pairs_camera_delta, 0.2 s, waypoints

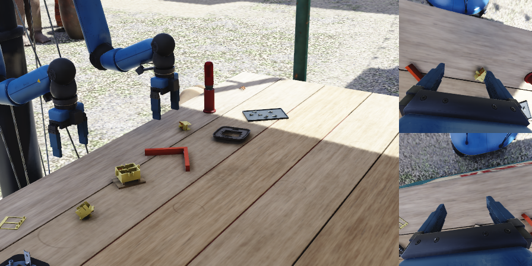R -371 38 1609, 2 92 39, 54 -34 77, 94. L -111 -74 1855, 1 92 40, 53 -34 77, 94. Base. Camera 740, -2 -92 -39

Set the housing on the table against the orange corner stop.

R: position x=+3 y=+0 z=-1 rotation rx=+0.1 ry=-1.1 rz=-0.7 grip=-12 | L: position x=+0 y=+0 z=+0 rotation rx=-0.3 ry=+0.2 rz=-0.4 | base forward=+0 left=+0 turn_left=+0.0
